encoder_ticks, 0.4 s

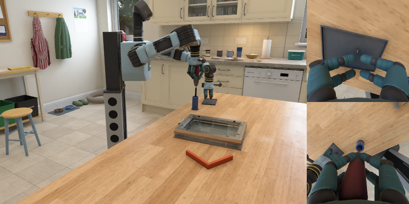R joints 115 22 -104 105 -73 78 49, 417 -15 212, 7 3 -100, -86 -50 -8, 6, tips 19 -10 129, 19 12 128, -19 9 128, -19 -11 129. L joints 85 28 -105 78 90 -72 134, 531 138 22, -1 0 -100, -10 -100 0, 8, tips 19 12 109, 19 -12 109, -19 -12 109, -19 12 109. Torso joints 639. Base. Camera 198 -1501 485, -4 96 -28, 100 3 -1
3355,2295,869,3244,1221,2939,2609,6,19,-10,129,19,12,128,-19,9,128,-19,-11,129,3017,2368,849,2931,3069,1228,3576,8,19,12,109,19,-12,109,-19,-12,109,-19,12,109,639,0,0,2048

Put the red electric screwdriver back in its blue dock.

3305,2286,803,3268,1150,2859,2638,0,18,-1,125,20,-8,118,-18,-3,122,-18,9,118,3017,2368,849,2932,3069,1229,3576,8,19,12,109,19,-12,110,-19,-12,109,-19,11,109,640,0,0,2048
